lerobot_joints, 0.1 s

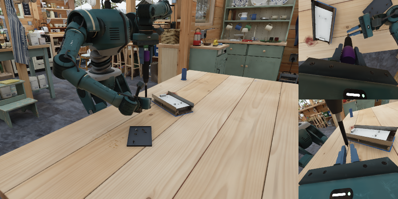R joints 49 50 -79 71 -27 76 -116, 411 -169 80, -25 94 -23, 97 26 0, 14. L joints 109 -16 -101 65 -66 85 55, 410 -161 272, -1 0 -100, -38 -93 0, 35. Torso joints 396. Base. Camera 939 -918 436, -52 77 -36, 83 56 0
{"right_j1.pos": 48.9, "right_j2.pos": 49.7, "right_j3.pos": -78.8, "right_j4.pos": 71.2, "right_j5.pos": -27.1, "right_j6.pos": 76.5, "right_j7.pos": -115.9, "right_grip.pos": 13, "left_j1.pos": 108.9, "left_j2.pos": -15.5, "left_j3.pos": -100.6, "left_j4.pos": 64.9, "left_j5.pos": -66.4, "left_j6.pos": 84.6, "left_j7.pos": 55.3, "left_grip.pos": 31, "t1.pos": 396.2, "forward.pos": 0.0, "left.pos": 0.0, "turn_left.pos": 0.0}

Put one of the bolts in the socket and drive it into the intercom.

{"right_j1.pos": 48.9, "right_j2.pos": 49.8, "right_j3.pos": -78.7, "right_j4.pos": 71.3, "right_j5.pos": -27.2, "right_j6.pos": 76.4, "right_j7.pos": -115.9, "right_grip.pos": 13, "left_j1.pos": 109.9, "left_j2.pos": -15.0, "left_j3.pos": -99.8, "left_j4.pos": 64.3, "left_j5.pos": -65.9, "left_j6.pos": 85.9, "left_j7.pos": 54.0, "left_grip.pos": 0, "t1.pos": 396.3, "forward.pos": 0.0, "left.pos": 0.2, "turn_left.pos": 0.0}
